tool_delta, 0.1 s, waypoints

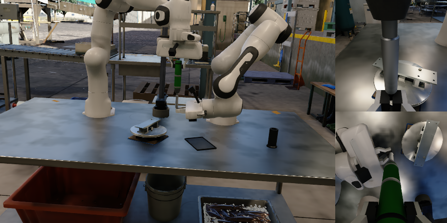R 55 189 1451, 0 100 1, -94 0 33, 30. L 66 394 1453, -99 11 7, 7 1 100, 3. Camera 1309, 1 27 96, 100 -4 0

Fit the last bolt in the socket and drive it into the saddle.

R499501505499500500471 L501500500500500502497
